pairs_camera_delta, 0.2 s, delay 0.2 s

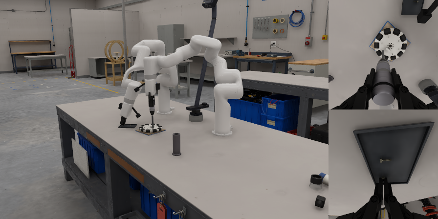R -288 83 2020, -30 90 30, -24 23 -94, 2. L -78 -46 1817, 4 97 25, 16 -25 96, 34. Camera 1344, -2 -97 -24

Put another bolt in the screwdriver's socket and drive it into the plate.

R: position x=+0 y=-21 z=-4 rotation rx=+0.5 ry=+0.7 rz=-2.9 grip=-2 | L: position x=+1 y=+5 z=+2 rotation rx=-0.1 ry=+0.0 rz=+0.2 grip=-33
